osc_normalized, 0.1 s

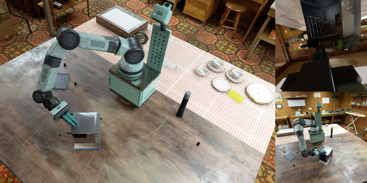R 484 -15 204, -3 97 -25, -100 -3 0, 6. Camera 862 542 1198, -58 -33 -75, -59 80 10

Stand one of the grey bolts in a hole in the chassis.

[0.000, 0.000, -0.008, 0.000, 0.000, 0.000, 1.00]
